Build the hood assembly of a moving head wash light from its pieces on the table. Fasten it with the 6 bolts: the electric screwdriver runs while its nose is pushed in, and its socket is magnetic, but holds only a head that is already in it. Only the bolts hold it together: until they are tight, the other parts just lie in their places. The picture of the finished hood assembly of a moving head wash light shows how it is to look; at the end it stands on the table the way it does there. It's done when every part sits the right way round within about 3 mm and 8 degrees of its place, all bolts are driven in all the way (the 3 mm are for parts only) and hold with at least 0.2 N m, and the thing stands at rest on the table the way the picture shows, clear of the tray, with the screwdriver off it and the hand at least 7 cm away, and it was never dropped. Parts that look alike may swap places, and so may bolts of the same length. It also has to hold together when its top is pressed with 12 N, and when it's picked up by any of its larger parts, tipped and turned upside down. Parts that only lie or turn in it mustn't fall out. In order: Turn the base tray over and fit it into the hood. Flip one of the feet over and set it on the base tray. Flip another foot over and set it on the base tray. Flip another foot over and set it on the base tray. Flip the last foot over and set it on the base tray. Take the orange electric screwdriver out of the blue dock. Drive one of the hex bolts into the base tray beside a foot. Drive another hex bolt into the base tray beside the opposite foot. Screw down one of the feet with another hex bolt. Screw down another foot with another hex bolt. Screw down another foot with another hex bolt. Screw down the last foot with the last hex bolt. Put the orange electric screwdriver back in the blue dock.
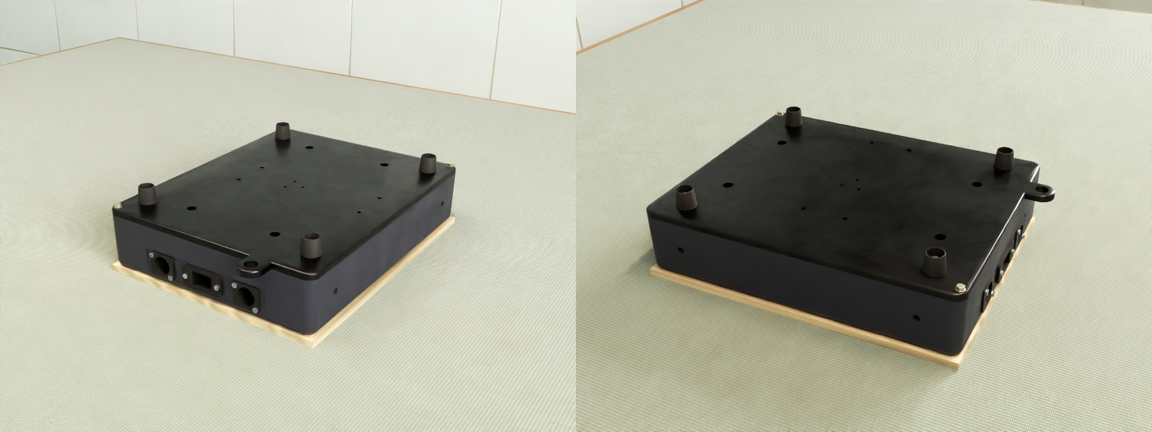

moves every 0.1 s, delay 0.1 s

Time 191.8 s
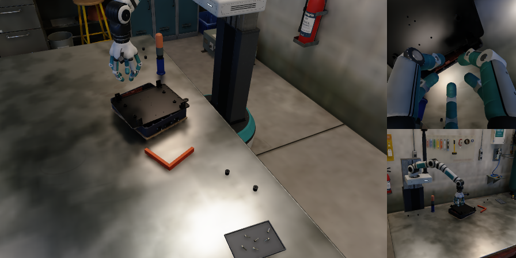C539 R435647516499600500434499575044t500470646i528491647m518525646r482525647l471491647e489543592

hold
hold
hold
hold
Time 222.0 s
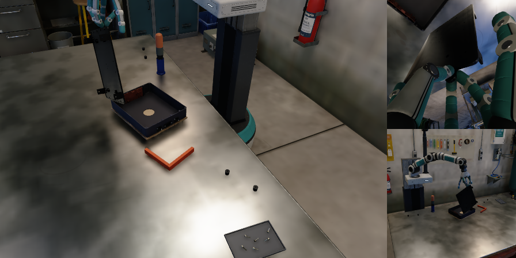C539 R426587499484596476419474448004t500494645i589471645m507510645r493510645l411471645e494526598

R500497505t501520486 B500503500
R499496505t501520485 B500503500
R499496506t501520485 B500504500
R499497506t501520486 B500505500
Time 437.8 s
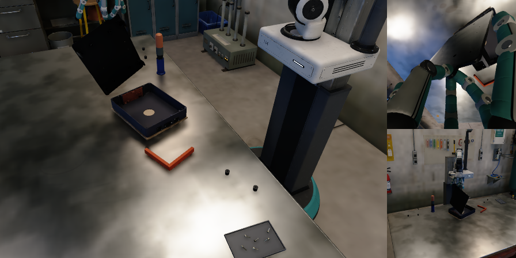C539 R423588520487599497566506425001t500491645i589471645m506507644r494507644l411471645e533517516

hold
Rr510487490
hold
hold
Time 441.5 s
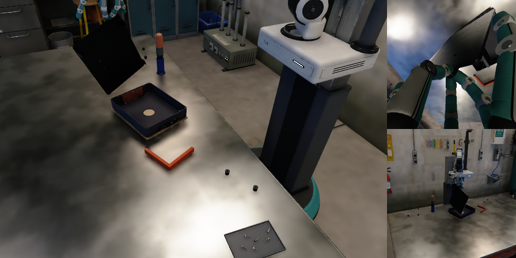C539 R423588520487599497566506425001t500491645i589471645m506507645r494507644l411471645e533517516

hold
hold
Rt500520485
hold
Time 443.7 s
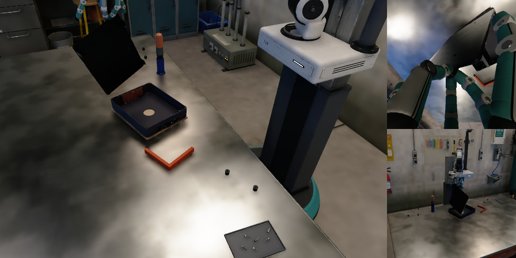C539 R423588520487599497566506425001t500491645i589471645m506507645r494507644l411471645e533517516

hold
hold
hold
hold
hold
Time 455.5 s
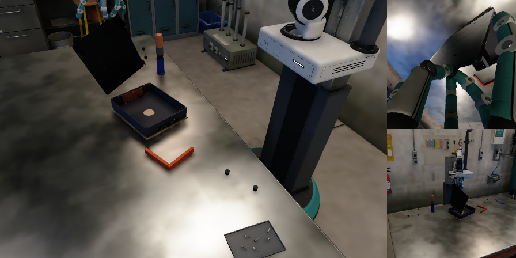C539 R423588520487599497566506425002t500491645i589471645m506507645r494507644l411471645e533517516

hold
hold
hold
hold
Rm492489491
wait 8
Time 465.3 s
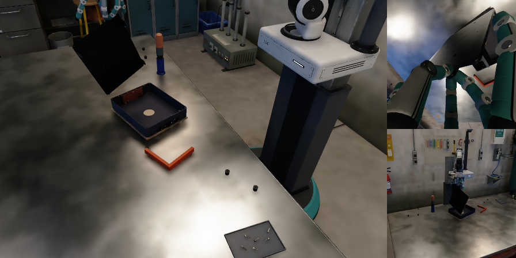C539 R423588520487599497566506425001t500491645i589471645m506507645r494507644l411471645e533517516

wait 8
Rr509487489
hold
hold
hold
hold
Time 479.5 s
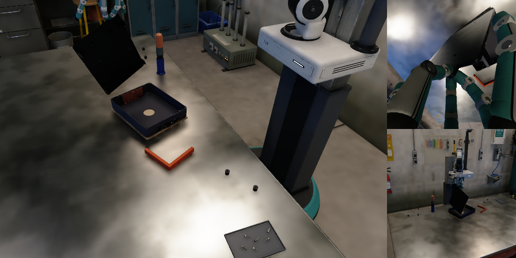C539 R423588520487599497566506425001t500491645i589471645m506507644r494507644l411471645e533517516

hold
hold
hold
hold
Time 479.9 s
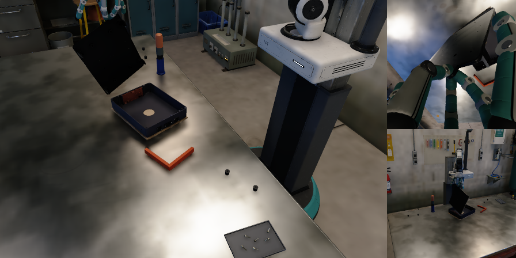C539 R423588520487599497566506425002t500491645i589471645m506507645r494507644l411471645e533517516

hold
hold
hold
hold
hold
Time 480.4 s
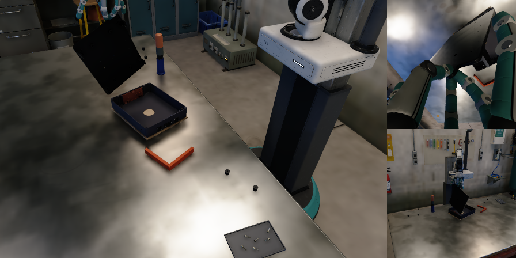C539 R423588520487599497566506425002t500491645i589471645m506507645r494507644l411471645e533517516

hold
hold
hold
hold
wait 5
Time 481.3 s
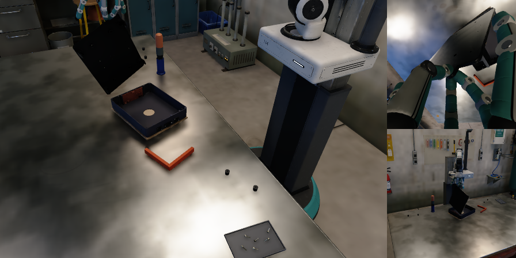C539 R423588520487599497566506425002t500491645i589471645m506507645r494507644l411471645e533517516

hold
hold
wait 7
Rr509486489
hold
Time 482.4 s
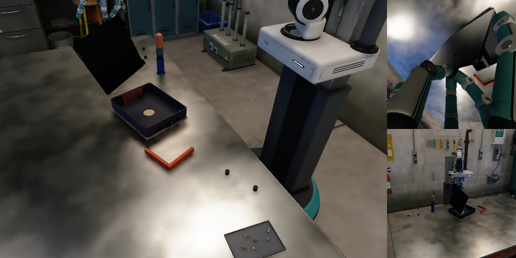C539 R423588520487599497566506425001t500491645i589471645m506507645r494507644l411471645e533517516

hold
hold
hold
hold
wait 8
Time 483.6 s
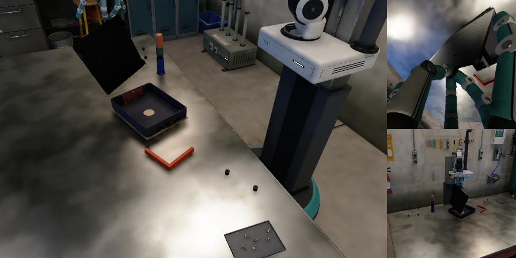C539 R423588520487599497566506425001t500491645i589471645m506507645r494507644l411471645e533517516

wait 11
Rm491488490
hold
hold
hold
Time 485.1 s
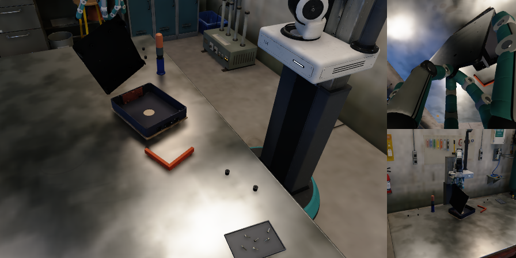C539 R423588520487599497566506425001t500491645i589471645m505507645r494507644l411471645e533517516

hold
hold
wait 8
Rr510487489
hold
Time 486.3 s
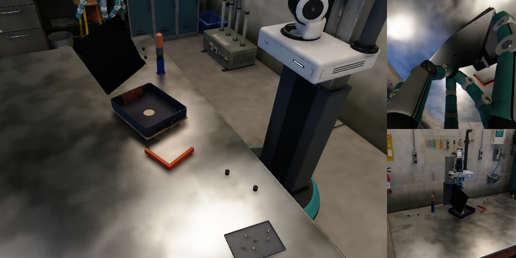C539 R423588520487599497566506425001t500491645i589471645m505507645r494507644l411471645e533517516

Rm492487491
hold
hold
hold
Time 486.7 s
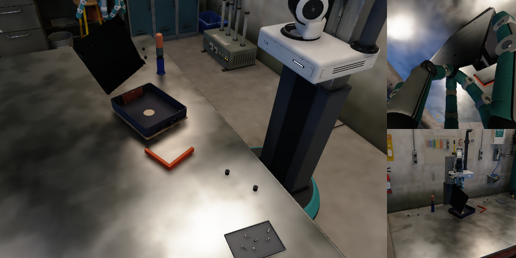C539 R423588520487599497566506425002t500491645i589471645m506507645r494507644l411471645e533517516

hold
R503497500m491487490
R503499499
R503499499
R504500499r509486489
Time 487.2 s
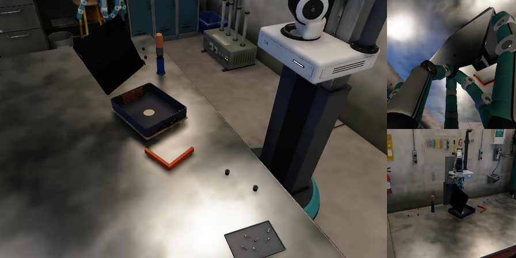C539 R424589520487599497566506425002t500491645i589471645m506507645r494507644l411471645e533516516

R504501500500501500500
R504501499
R504501499
R504501499
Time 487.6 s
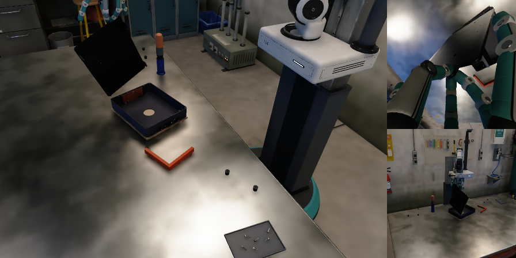C539 R425590519488599497565506424002t500491645i589471645m506507645r494507644l411471645e534516516

R504501500
R503500500
R503500500
hold
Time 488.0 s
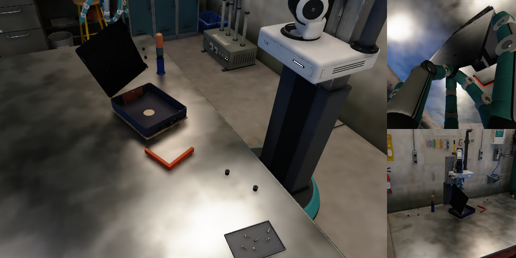C539 R426592519487599497565506424002t500491645i589471645m506507645r494507644l411471645e534515516

R503498500
hold
hold
hold
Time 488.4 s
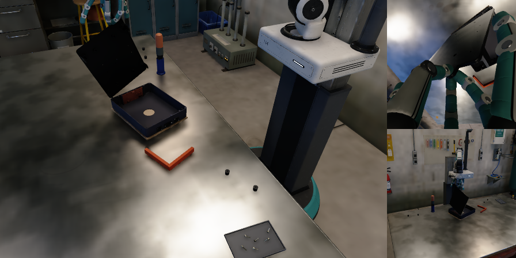C539 R426592519488599497565506424002t500491645i589471645m506507645r494507644l411471645e535515516

hold
hold
hold
hold
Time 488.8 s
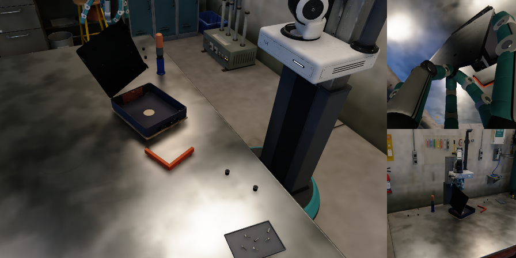C539 R426592519488599497565506424002t500491645i589471645m506507645r494507644l411471645e535515516

hold
hold
hold
hold
hold
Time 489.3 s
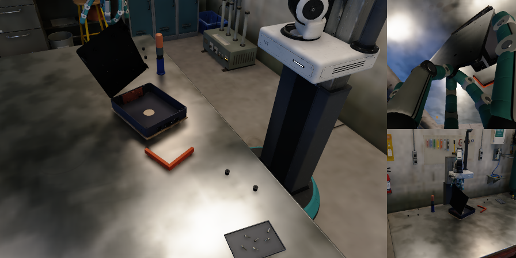C539 R426592519488599497565506424002t500491645i589471645m506507645r494507644l411471645e535515516

hold
hold
hold
hold
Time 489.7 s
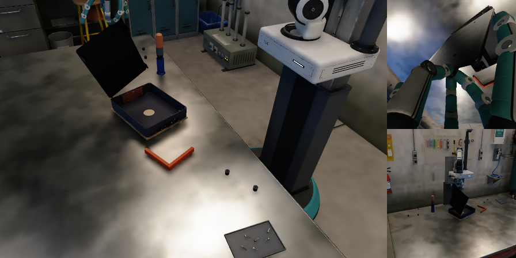C539 R426592519488599497565506424002t500491645i589471645m506507645r494507644l411471645e535515516

hold
hold
hold
hold
hold
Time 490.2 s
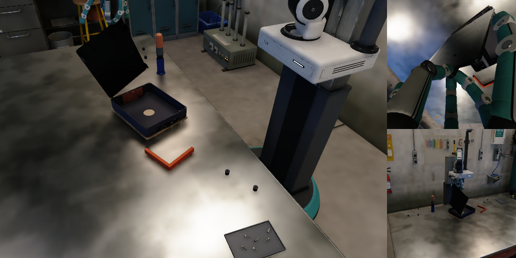C539 R426592519488599497565506424002t500491645i589471645m506507645r494507644l411471645e535515516

hold
hold
hold
hold
hold
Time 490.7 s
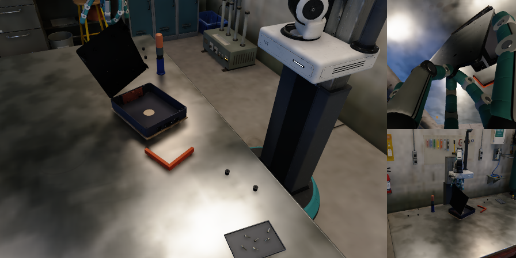C539 R426592519488599497565506424002t500491645i589471645m506507645r494507644l411471645e535515516

hold
hold
hold
hold
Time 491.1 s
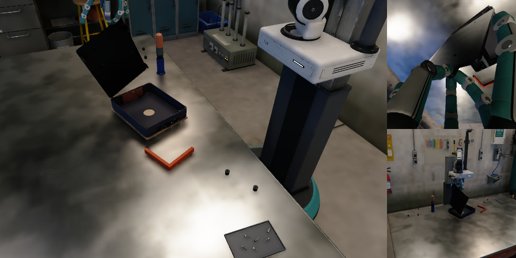C539 R426592519488599497565506424002t500491645i589471645m506507645r494507644l411471645e535515516

hold
hold
hold
hold
hold
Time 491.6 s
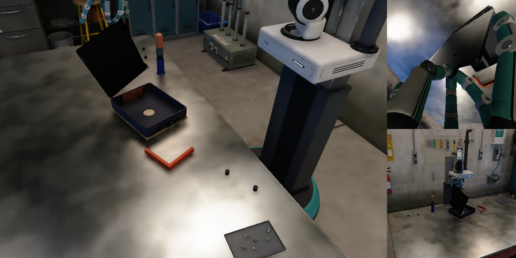C539 R426592519488599497565506424002t500491645i589471645m506507645r494507644l411471645e535515516

hold
hold
hold
hold
Rr509487489
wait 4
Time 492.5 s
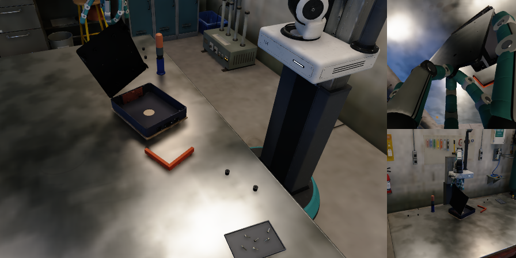C539 R426592519488599497565506424002t500491645i589471645m506507645r494507644l411471645e535515516

hold
hold
hold
hold
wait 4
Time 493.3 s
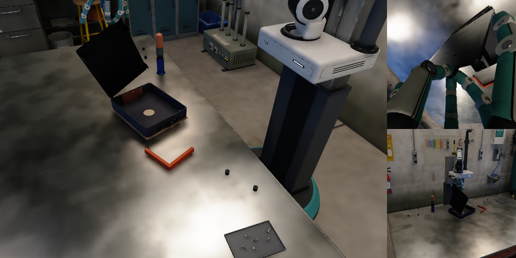C539 R426592519488599497565506424002t500491645i589471645m506507645r494507644l411471645e535515516

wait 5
Rm491487489r509487490
hold
hold
Rm491487490
hold
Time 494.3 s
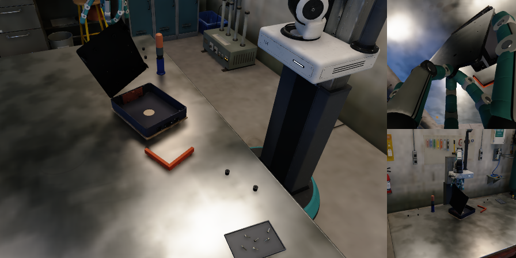C539 R426592519488599497565506424001t500491645i589471645m506507644r494507644l411471645e535515516

hold
hold
hold
hold
hold
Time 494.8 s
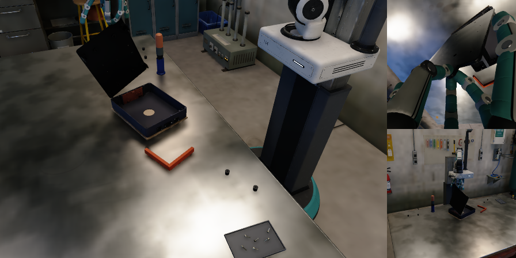C539 R426592519488599497565506424001t500491645i589471645m506507645r494507644l411471645e535515516

hold
hold
hold
hold
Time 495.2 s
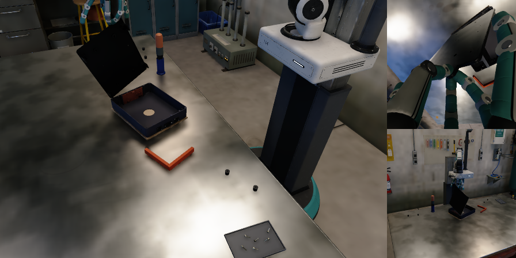C539 R426592519488599497565506424001t500491645i589471645m506507645r494507644l411471645e535515516

hold
hold
hold
hold
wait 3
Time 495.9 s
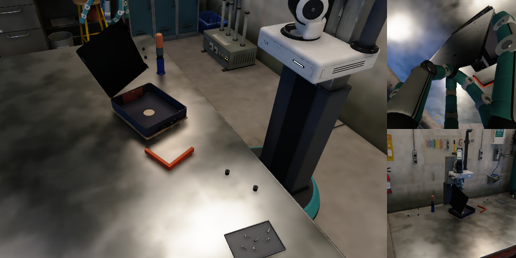C539 R426592519488599497565506424001t500491645i589471645m506507645r494507644l411471645e535515516

hold
hold
hold
hold
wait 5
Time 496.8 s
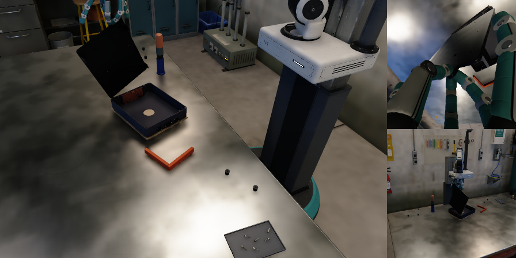C539 R426592519488599497565506424001t500491645i589471645m506507645r494507644l411471645e535515516

hold
hold
hold
hold
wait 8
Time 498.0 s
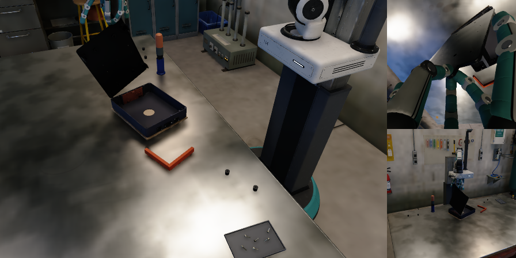C539 R426592519488599497565506424001t500491645i589471645m506507645r494507644l411471645e535515516

hold
hold
hold
hold
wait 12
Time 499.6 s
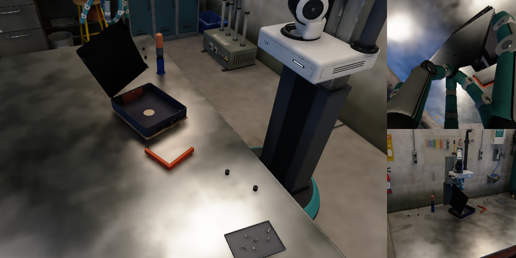C539 R426592519488599497565506424001t500491645i589471645m506507645r494507644l411471645e535515516

R501498500
R501500499
R502501498
R502502499
R503501501
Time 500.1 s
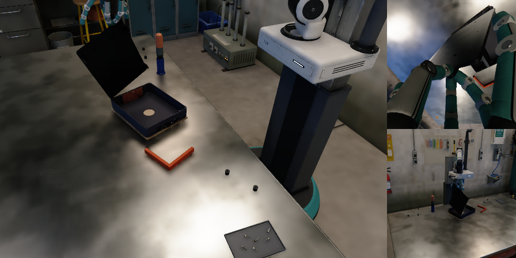C539 R426593519488599497565506424002t500491645i589471645m506507645r494507644l411471645e534515516

R505501503
R509502506500501501500
R513503509
R515503511499500502500
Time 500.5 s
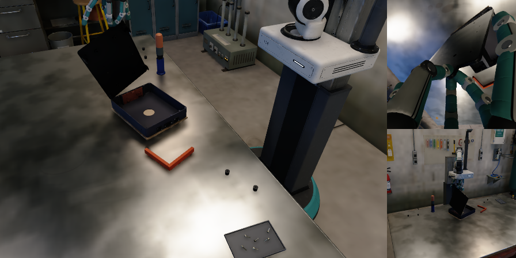C539 R428594521486599497564507424001t500491645i589471645m506507645r494507644l411471645e537512516

R515504511
R514504511499500501500
R513504508499500501500
R510503506
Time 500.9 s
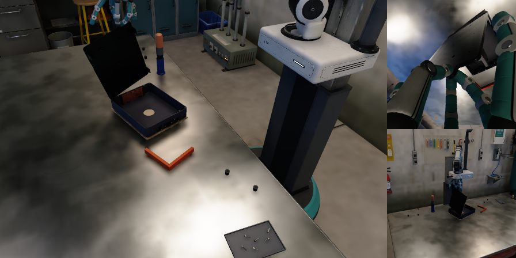C539 R433596525485599496565507424001t500491645i589471645m506507645r494507644l411471645e541508518

hold
hold
hold
hold
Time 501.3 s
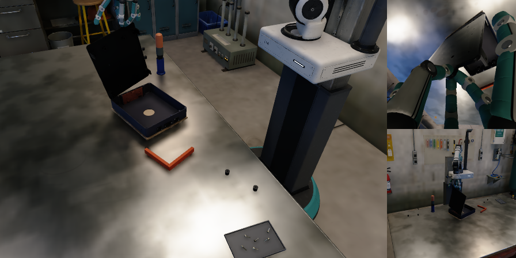C539 R436597526484599496564507424001t500491645i589471645m506507645r494507644l411471645e543507519

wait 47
R503501502
R506502504500500501500
R510504507
R513505509499500501500
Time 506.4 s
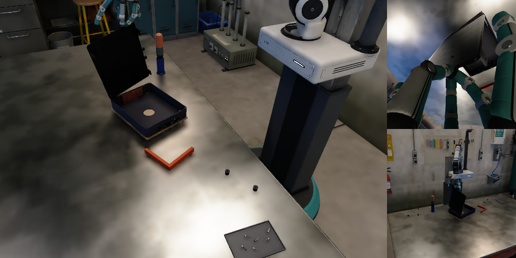C539 R436597527484599496564507424001t500491645i589471645m506507645r494507644l411471645e543506519

R514506511499500502500
R514507511
R511506509499500501500
R508504506
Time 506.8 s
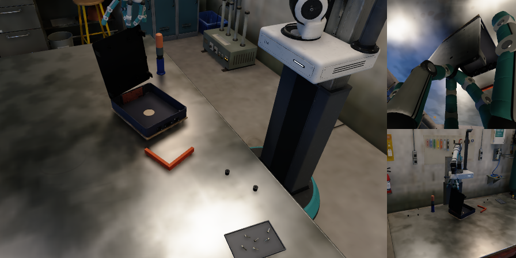C539 R442600532482598494564508424001t500491645i589471645m506507645r494507644l411471645e547503520

R505502504
R503500501
hold
hold
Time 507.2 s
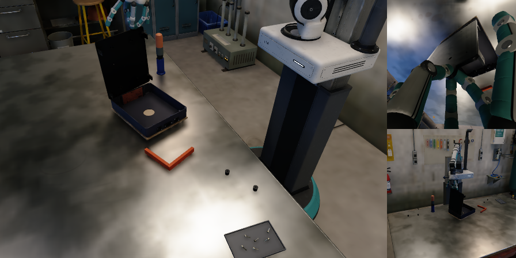C539 R444601533481598494564507424001t500491645i589471645m506507645r494507644l411471645e549502521

hold
hold
hold
hold
hold
hold
hold
Rm490486489
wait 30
Rm490486488
hold
hold
hold
hold
hold
Rt501519486
hold
hold
hold
hold
hold
Rr509488491
hold
hold
hold
hold
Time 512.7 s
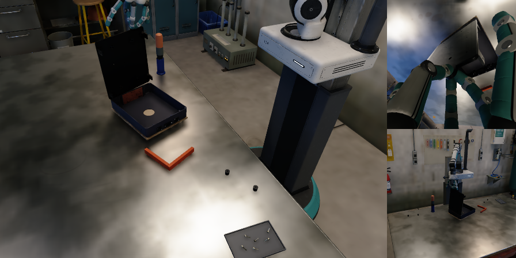C539 R444601533481598494564507424001t500491645i589471645m506507645r494507644l411471645e549502521

hold
hold
hold
hold
hold
Rm490485488
hold
hold
hold
hold
hold
Rr509487490
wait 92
Rm490484487
hold
hold
hold
hold
hold
hold
hold
hold
hold
hold
hold
hold
hold
hold
hold
hold
hold
hold
hold
hold
hold
Rt501518487
hold
hold
hold
hold
hold
hold
hold
hold
hold
hold
hold
hold
hold
hold
hold
hold
hold
hold
hold
hold
hold
hold
hold
hold
hold
hold
hold
hold
hold
hold
hold
hold
hold
hold
hold
hold
hold
hold
hold
hold
hold
hold
hold
hold
hold
Rt501519486
Rt501519486
hold
hold
hold
hold
hold
hold
hold
hold
hold
hold
hold
Rt501519487r508488491
Rt501519487
Rt501519486
Rt501519486
Rt501519486
Rt501519486
Rt501519486
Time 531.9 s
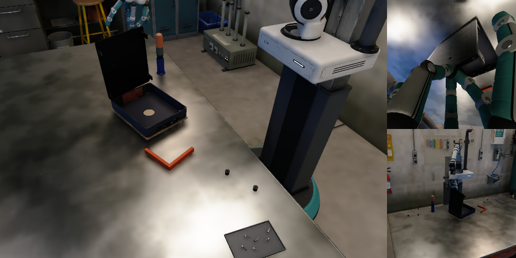C539 R444601533481598494564507424001t500491645i589471645m506507645r494507644l411471645e549502521

Rt501519486
R505500500501499501500t501519486
R509501500501499502500t501519486
R511502500501500502500t501519486
R511502499502500502500t501519486
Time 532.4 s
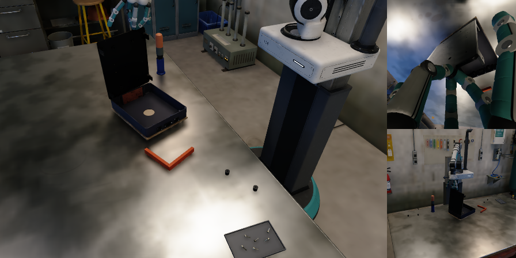C539 R446602533480598494565509424001t500491645i589471645m506507645r494507644l411471645e550501521

R513502497503500503500t501519486
R514502493503500503500t501519486
R516503490504500504500t501519486
R517502486506499505500t501519487
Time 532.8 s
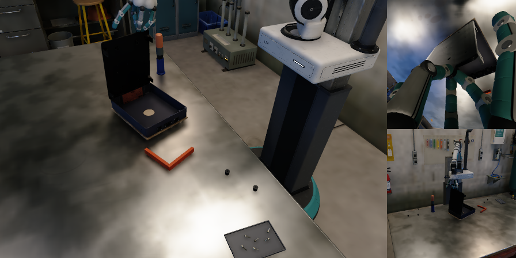C539 R451604531475597498564515425001t500491645i589471645m506507645r494507644l411471645e555497520

R519503482507499506500t501519486
R518504480508500506500t501519486
R518506480508500506500t501519486
R518507479508500506500t501519486
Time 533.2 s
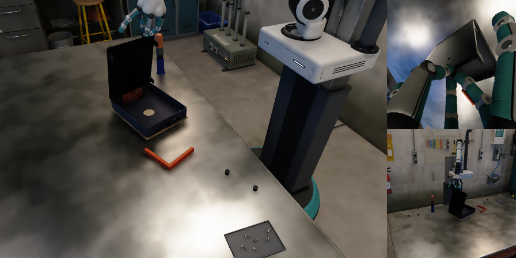C539 R458606524467594508563528428001t500491645i589471645m506507645r494507644l411471645e563492515

R518508479508500506500t501519487
R516510480507500506500t501518487
R516512481507500506500t501518487
R516512482507500506500t501518487
